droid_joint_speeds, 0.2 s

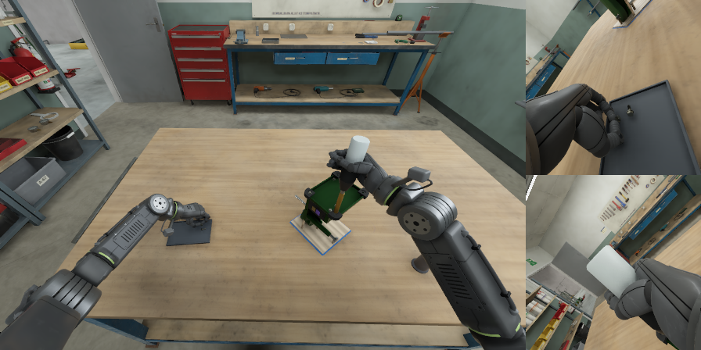R joints 5 40 -3 130 53 -34 89, 504 -159 372, 34 94 1, 94 -34 -5, 0, tips 15 42 99, 17 45 104, 4 35 100, -10 40 102, -24 56 92. L joints 34 34 -38 61 84 -53 -64, 567 234 -1, 5 -7 -100, -53 84 -8, 0, tips 15 -33 89, 16 -45 90, 6 -37 54, -8 -36 48, -18 -34 44. Torso joints 756. Base. Camera 135 0 671, 72 0 -69, 0 -100 0

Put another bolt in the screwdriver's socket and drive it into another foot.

[-0.07, -0.01, 0.01, 0.03, -0.02, 0.09, -0.06, 1.00, 0.000, 0.000, 0.000, 0.000, 0.000, 0.000, 0.000, 0.000, 0.000, 0.000, 0.000, 0.000, 0.000, 0.000, 0.000, 0.00, 0.00, 0.00, 0.00, 0.00, 0.00, 0.00, 1.00, 0.000, 0.000, 0.000, 0.000, 0.000, 0.000, 0.000, 0.000, 0.000, 0.000, 0.000, 0.000, 0.000, 0.000, 0.000, 0.000, 0.000, 0.000, 0.00]
